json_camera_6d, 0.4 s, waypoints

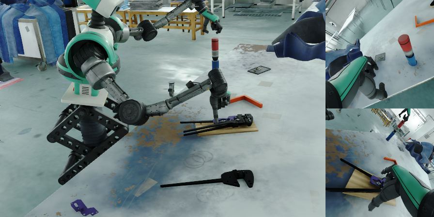R 219 21 1399, 12 88 46, 17 -47 86, 69, tips 15 -11 123, 15 104 124, 6 43 75, -10 41 66, -22 39 60. L 286 -428 2000, 7 89 45, -88 -15 44, 27, tips 16 -18 107, 16 -76 107, 6 -44 74, -10 -40 66, -21 -39 60. Base. Camera 720, -9 -90 -43
{"right": {"position": [0.219, 0.021, 1.399], "rotation": [-0.978, 0.023, 0.209, 0.173, -0.474, 0.863], "gripper": 0.069, "thumb": [0.015, -0.011, 0.123], "index": [0.015, 0.104, 0.124], "middle": [0.006, 0.043, 0.075], "ring": [-0.010, 0.041, 0.066], "little": [-0.022, 0.039, 0.060]}, "left": {"position": [0.286, -0.428, 2.000], "rotation": [-0.463, 0.430, -0.775, -0.883, -0.151, 0.444], "gripper": 0.027, "thumb": [0.016, -0.018, 0.107], "index": [0.016, -0.076, 0.107], "middle": [0.006, -0.044, 0.074], "ring": [-0.010, -0.040, 0.066], "little": [-0.021, -0.039, 0.060]}, "base": [0.000, 0.000, 0.000]}

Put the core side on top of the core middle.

{"right": {"position": [0.195, 0.039, 1.327], "rotation": [-0.881, -0.120, 0.458, 0.459, -0.455, 0.763], "gripper": 0.052, "thumb": [0.015, 0.002, 0.124], "index": [0.015, 0.089, 0.124], "middle": [0.006, 0.043, 0.075], "ring": [-0.010, 0.041, 0.065], "little": [-0.022, 0.039, 0.060]}, "left": {"position": [0.285, -0.450, 1.989], "rotation": [-0.464, 0.430, -0.775, -0.883, -0.153, 0.444], "gripper": 0.027, "thumb": [0.016, -0.018, 0.107], "index": [0.016, -0.076, 0.107], "middle": [0.006, -0.044, 0.073], "ring": [-0.010, -0.040, 0.066], "little": [-0.021, -0.039, 0.060]}, "base": [0.000, 0.000, 0.000]}
